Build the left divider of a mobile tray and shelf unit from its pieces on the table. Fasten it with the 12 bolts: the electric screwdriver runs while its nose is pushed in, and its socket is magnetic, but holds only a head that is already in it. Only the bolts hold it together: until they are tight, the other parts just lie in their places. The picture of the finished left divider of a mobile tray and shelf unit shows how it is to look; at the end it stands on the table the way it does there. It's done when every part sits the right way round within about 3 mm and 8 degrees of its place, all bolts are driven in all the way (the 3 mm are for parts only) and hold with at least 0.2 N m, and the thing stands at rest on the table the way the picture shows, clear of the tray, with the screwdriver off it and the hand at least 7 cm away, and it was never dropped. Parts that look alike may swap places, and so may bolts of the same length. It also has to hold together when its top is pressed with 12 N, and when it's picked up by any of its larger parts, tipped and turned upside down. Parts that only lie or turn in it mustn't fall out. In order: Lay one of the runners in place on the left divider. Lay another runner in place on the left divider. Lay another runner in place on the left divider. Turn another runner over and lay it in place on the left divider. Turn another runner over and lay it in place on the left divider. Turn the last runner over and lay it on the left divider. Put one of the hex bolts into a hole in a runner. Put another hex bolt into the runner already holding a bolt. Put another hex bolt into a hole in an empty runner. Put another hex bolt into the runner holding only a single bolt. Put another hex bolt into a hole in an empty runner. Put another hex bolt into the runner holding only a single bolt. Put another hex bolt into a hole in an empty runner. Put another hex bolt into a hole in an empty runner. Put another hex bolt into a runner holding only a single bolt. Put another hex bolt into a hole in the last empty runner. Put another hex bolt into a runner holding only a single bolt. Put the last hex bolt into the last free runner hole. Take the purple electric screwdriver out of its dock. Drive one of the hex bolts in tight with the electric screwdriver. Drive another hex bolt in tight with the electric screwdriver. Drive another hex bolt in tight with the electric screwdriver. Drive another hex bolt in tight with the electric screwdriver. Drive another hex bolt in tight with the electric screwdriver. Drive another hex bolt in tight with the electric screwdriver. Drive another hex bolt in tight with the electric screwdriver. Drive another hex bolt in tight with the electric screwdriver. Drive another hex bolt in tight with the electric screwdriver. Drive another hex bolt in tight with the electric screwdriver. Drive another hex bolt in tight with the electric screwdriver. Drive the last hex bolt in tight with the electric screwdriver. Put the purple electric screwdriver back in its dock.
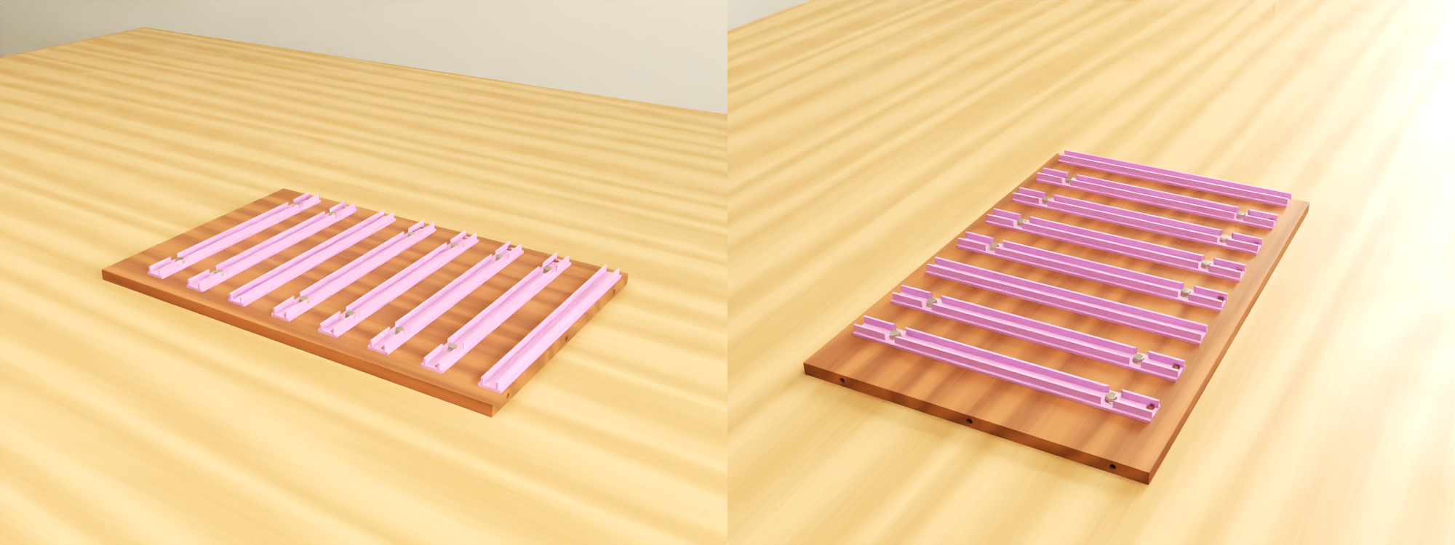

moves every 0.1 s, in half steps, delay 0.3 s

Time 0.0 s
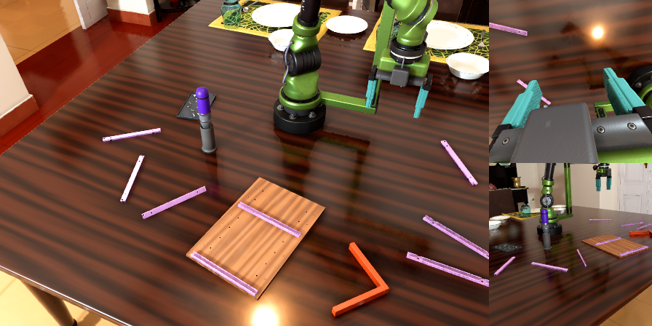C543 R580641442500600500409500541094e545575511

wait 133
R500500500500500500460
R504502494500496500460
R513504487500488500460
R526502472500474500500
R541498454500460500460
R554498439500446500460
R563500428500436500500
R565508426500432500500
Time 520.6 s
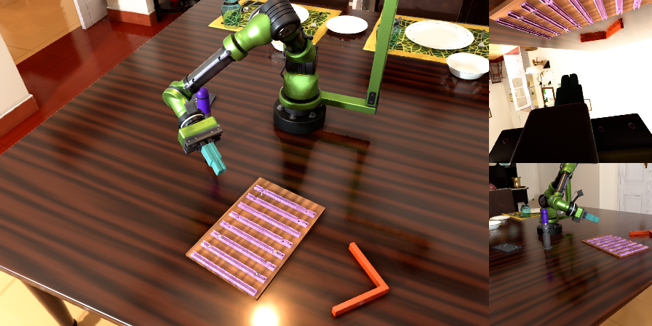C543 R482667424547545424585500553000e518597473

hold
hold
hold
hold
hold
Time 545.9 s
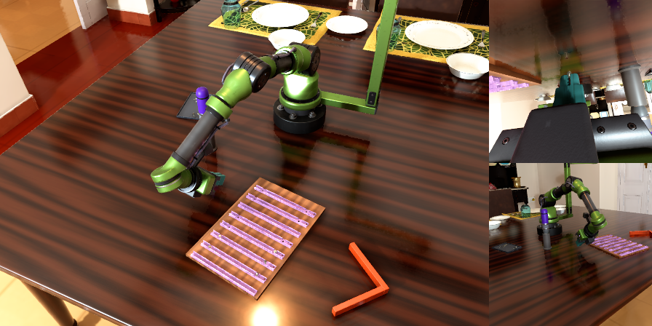C543 R477700450546562563419500559002e499627462

R500502500500500500515
R500502500500500500508
hold
hold
R502500500498500500497
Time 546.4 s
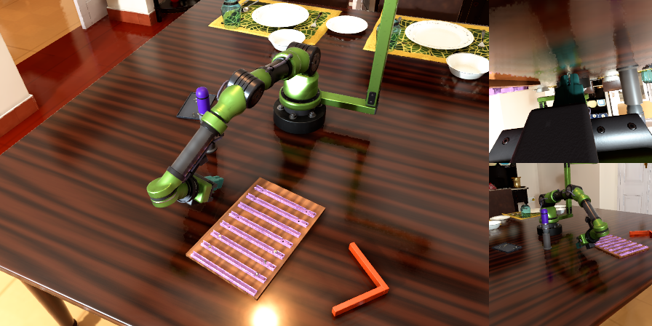C543 R476702450549556567419499559003e497635461

hold
R500500500500500500500
R500500500500500500497
hold
hold
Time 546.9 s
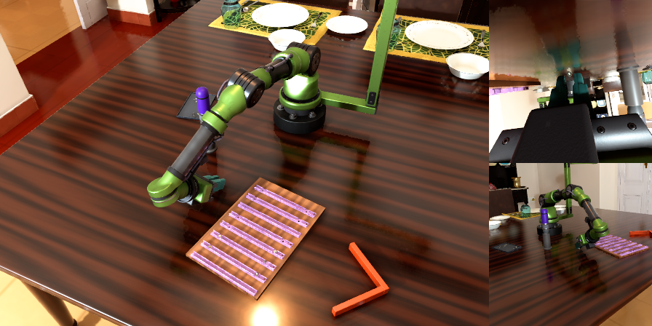C543 R476702450549556567419500559015e497634461

hold
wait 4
R500500500500500500503
hold
R498498500
R498494498500500500495
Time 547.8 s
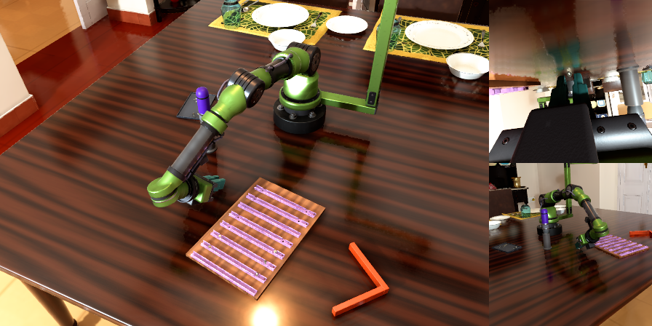C543 R476702450549556567419500559012e497634461

R498492500496500504500
R500490502489500509500
R500488504479500515526
R502490504468500524500
R502494502458500531500e554388527
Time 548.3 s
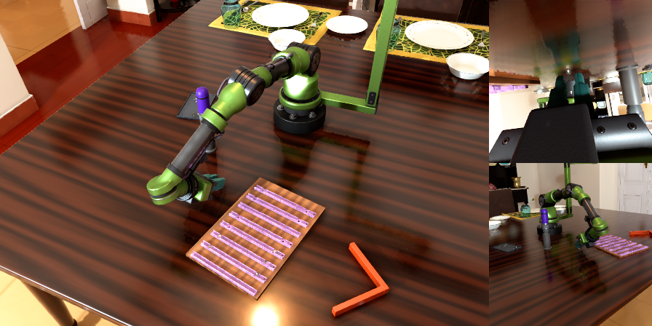C543 R476701450548558566419500559015e497633461

R502496502452500535500
R502498502450500537500
R504500502447500539500
R502500504452500537500
R500500504458500531500
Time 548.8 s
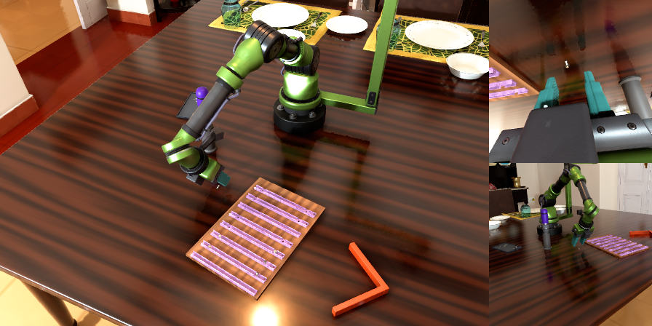C543 R477699451529587540419500559041e508608467

R500500504468498524500
R502498502479498517500
R502498502487500511500
hold
hold
